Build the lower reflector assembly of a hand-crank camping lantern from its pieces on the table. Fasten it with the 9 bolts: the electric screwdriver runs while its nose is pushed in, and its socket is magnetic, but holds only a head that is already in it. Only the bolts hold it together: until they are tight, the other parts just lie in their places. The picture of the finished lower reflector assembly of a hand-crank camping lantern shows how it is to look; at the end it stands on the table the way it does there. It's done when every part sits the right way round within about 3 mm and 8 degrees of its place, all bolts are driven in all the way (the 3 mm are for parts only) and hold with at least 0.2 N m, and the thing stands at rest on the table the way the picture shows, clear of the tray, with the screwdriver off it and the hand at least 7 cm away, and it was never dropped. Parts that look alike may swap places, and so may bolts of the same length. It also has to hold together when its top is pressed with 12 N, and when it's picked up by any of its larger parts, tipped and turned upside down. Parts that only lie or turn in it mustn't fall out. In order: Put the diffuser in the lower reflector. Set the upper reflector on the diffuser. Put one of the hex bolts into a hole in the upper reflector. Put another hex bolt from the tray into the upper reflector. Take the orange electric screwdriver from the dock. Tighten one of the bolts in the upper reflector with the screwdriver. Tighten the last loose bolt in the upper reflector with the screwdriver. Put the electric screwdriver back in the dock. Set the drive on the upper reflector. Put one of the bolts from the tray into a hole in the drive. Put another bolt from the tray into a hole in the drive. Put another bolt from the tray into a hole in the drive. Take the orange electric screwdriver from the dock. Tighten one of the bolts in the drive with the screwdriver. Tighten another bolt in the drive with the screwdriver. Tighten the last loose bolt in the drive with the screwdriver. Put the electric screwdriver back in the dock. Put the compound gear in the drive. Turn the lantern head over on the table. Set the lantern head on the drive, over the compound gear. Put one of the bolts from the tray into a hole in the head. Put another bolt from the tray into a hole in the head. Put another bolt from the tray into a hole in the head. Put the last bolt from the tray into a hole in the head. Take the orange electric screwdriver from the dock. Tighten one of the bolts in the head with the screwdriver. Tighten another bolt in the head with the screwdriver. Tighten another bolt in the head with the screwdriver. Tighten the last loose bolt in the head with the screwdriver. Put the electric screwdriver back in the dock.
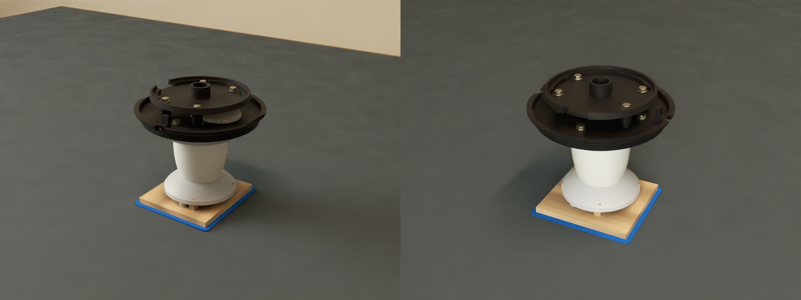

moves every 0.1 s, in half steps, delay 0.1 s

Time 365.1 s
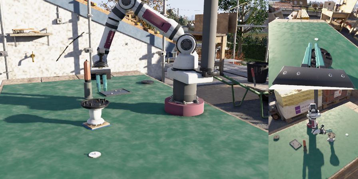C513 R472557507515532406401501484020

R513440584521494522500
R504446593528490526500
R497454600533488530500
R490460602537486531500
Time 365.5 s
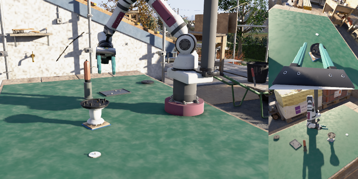C513 R474545526511552415403486478044

R480466607543484529500
R470470610547484527500
R463476610549484524500
R460482611548484521500
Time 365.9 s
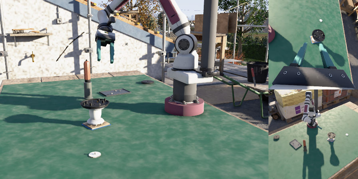C513 R468539549506578438411477462044

R454488612546486517500
R448492610546486515500
R444496610545488512500
R442500608545490509500
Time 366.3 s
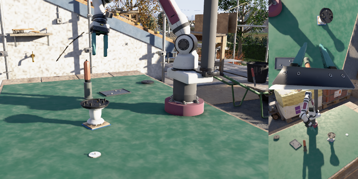C513 R458537572502594466417483446044

R439506606542490507500
R436516597538492504500
R436532582532494503500
R443548565527494504500
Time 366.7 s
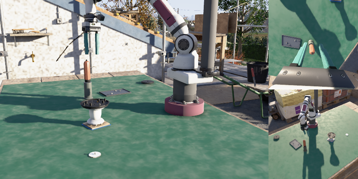C513 R446540593501600491421496439044

R458562544518494502500
R474568523511496502500
R488566511
R496556502503500502500
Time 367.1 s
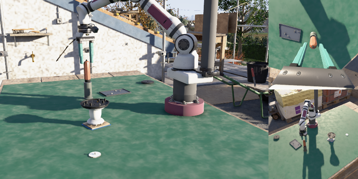C513 R440553599501600499423500436044

R500538500
R500520500
R500508500
hold
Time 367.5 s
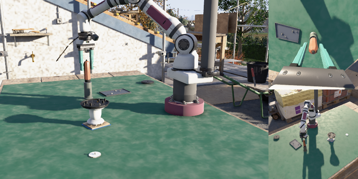C513 R440559599500600500423501436044

hold
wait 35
R500506500
R500516500
R501528498
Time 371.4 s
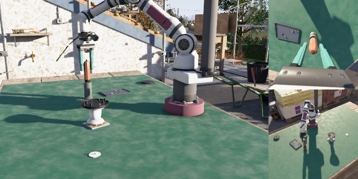C513 R440560599500600500423500436044

R501536498
R503534499
R502528501
R499518502
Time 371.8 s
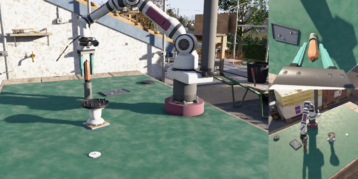C513 R440567599500600500423501436044

hold
R500502500
R501502498500500500460
R500502500500500500460
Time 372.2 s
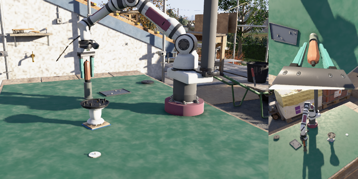C513 R440568599500600500423501436044

R500500500500500500460
R500500500500500500470
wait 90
R500496500
R500488500
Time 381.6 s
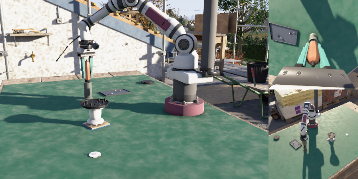C513 R440569599500600500423500436029

R500474500
R500454500
R500434500
R499422497
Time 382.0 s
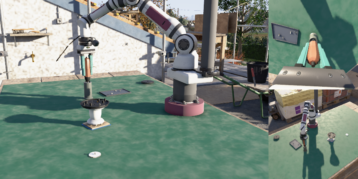C513 R440562599500600500423500436029

R501420488500498500500
R505428472501494498500
R510438451501492498500
R515454425501490498500
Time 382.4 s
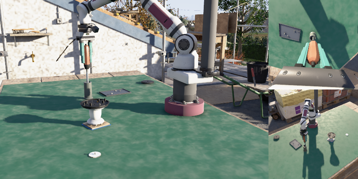C513 R441546595500600501425501434029

R519468406502488497500
R520480397502488497500
R519486394502488497500
R519488394503488499500
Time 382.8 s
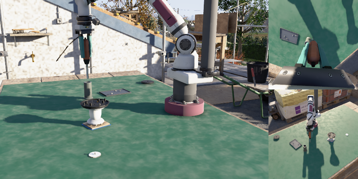C513 R445540575501600504430504428029

R519492394503488499500
R518494396501488498500
R518496396501486498500
R519498394503486499500
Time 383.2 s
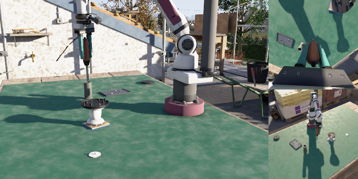C513 R448538553501600507437506423029

R519498394503488499500
R519500394502488501500
R518500396502488501500
R518502393502488501500
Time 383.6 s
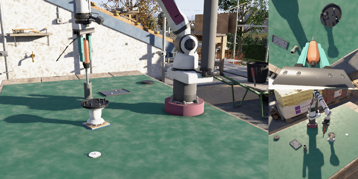C513 R452538531500599511445509417029

R516506392500488500500
R518512393502486501500
R518516400501486503500
R513518417501488503500
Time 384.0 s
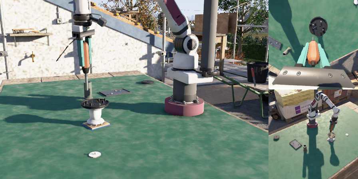C513 R456540509498599513452511413029

R510518436500492500500
R506516460500494500500
R504512481
hold
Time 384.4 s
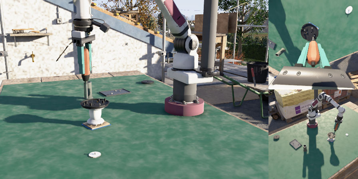C513 R458544498497599514457511410029

hold
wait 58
R500500500
R500502500
R500504500
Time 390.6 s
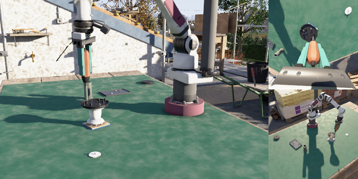C513 R458544497497599514457511410029

R503506499
R503506499499500502500
R502506501
R502504501500502500500
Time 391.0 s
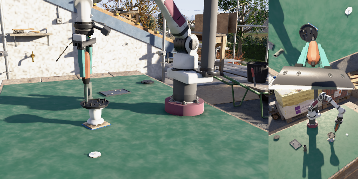C513 R458546497496599513457510410029

R500504500
R500506500
R500506500
R500504500
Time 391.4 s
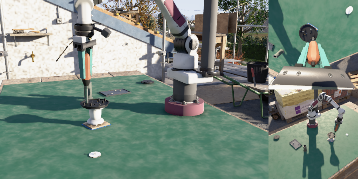C513 R458547498496599513457511411029

hold
R499500504496500499500
R496498512488500496500
R496496517483500496500
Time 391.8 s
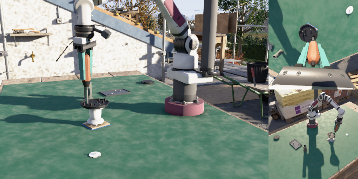C513 R458548498497599511457509410029

R495496518482500495500
R497498515488500496500
R497498508494500498500
hold
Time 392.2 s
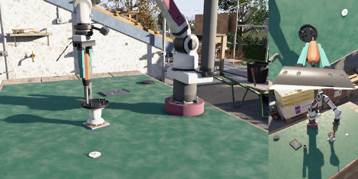C513 R457548501500600500457500410029

R500500500
hold
hold
hold
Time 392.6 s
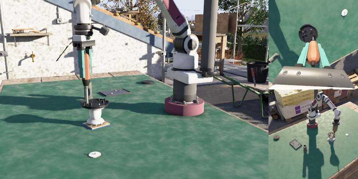C513 R457548501500600500457500410029

hold
hold
hold
hold
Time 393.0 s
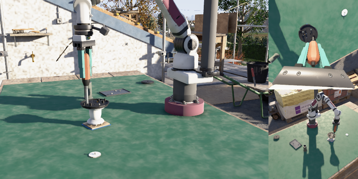C513 R457548501500600500457500410029

hold
hold
hold
hold
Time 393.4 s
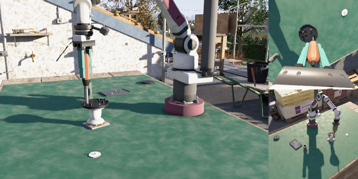C513 R457548501500600500457500410029

hold
hold
hold
hold
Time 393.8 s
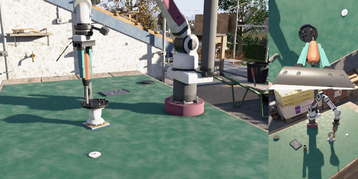C513 R457548501500600500457500410029

hold
hold
hold
hold
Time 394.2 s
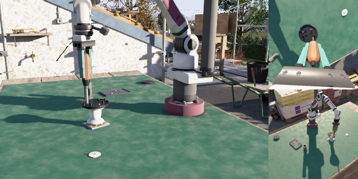C513 R457548501500600500457500410029

hold
hold
hold
hold
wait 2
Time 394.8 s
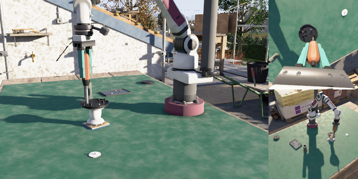C513 R457548501500600500457500410029

hold
R500500500
R500504500
R500506500
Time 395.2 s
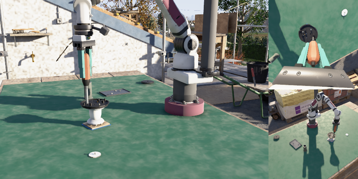C513 R457548501500600500457500410029

R500508500
hold
R500506500
R500508500
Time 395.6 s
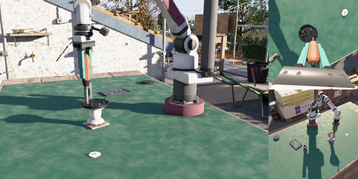C513 R457548502500600500457500410029

hold
hold
hold
hold
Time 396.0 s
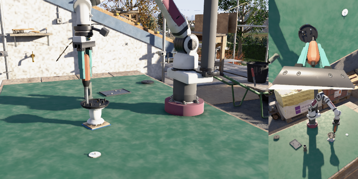C513 R457549502500600500457500410029

hold
hold
hold
hold
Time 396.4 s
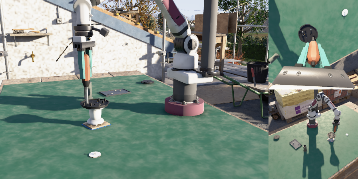C513 R457549502500600500457500410029

hold
hold
hold
hold
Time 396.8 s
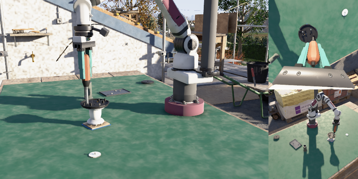C513 R457549502500600500457500410029

hold
hold
hold
hold
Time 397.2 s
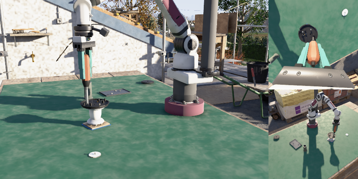C513 R457549502500600500457500410029

hold
hold
hold
hold
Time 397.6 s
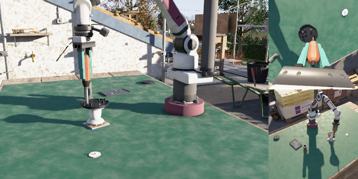C513 R457549502500600500457500410029

hold
hold
hold
hold
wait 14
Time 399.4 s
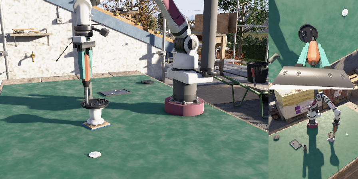C513 R457549502500600500457500410029

hold
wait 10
R500508500
hold
hold
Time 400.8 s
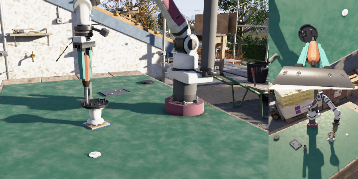C513 R457549502500600500457500410029

R500506500
R500508500
hold
R500508500
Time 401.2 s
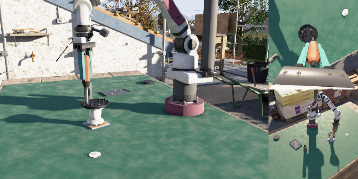C513 R457549502500600500457500410029

hold
hold
R500508500
hold
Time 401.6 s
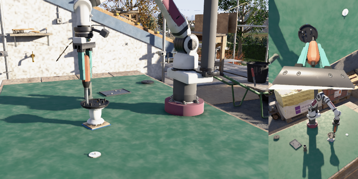C513 R457550502500600500457500410029

hold
R500508500
hold
R500508500
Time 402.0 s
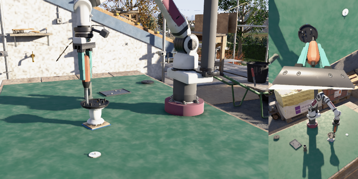C513 R457550502500600500457500410029

hold
R500508500
hold
R500508500
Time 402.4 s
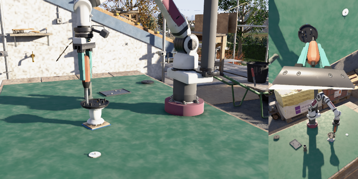C513 R457550502500600500458500409029

hold
hold
hold
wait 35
R502506501497500501500
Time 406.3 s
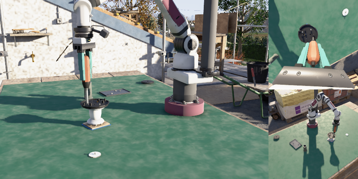C513 R457550502500600500457500410029

R503502507492500504500
R507500515484500506500
R510500521477500509500
R512504525470500511500
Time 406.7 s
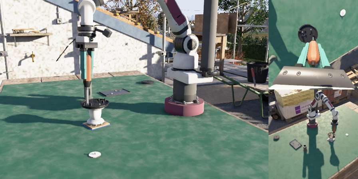C513 R459550504495599488457487411029

R514508529468500512500
R514510529468500512500
R514510529469500510500
R512510525475500507500
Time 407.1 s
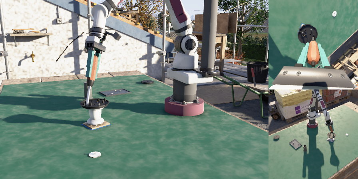C513 R461551511484591463460460418029

R510508521487500505500
R508502517
R505496511
R502490504507498497500
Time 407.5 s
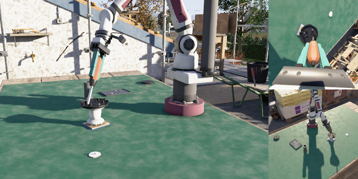C513 R463551514482589457461454420029

R501482498
R505476489511492498500
R510470475522484496500
R515468457536474493500
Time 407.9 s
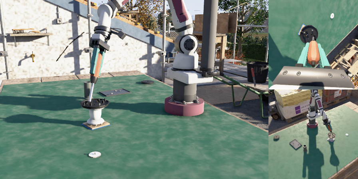C513 R464547512486593466466463414029

R521476444549464492500
R520486443553464493500
R517494451545468495500
R512502465532476495500
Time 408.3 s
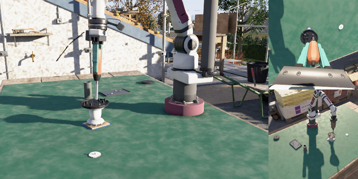C513 R468543501496600500488499401029

R508506478519486496500
R502504489508494498500
R501502498
hold
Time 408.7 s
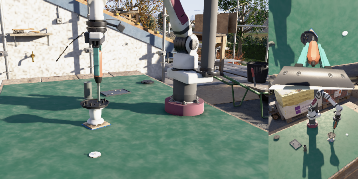C513 R469545498498600509494509401029

R500498500
hold
hold
hold
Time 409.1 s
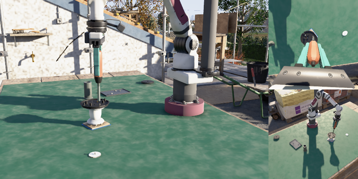C513 R469544498498600509494508401029

hold
hold
hold
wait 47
R499502504497510501500
